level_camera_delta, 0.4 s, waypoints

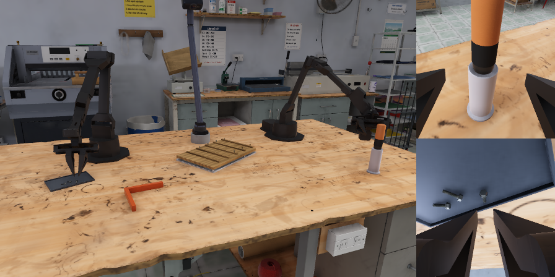R -467 432 989, 11 81 -58, 98 1 20, 12. L 674 333 1167, -25 34 -91, -96 -1 27, 63. Camera 1230, 0 29 96, 100 -1 0

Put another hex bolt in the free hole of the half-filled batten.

R501517501501500500500 L500500500500500500500
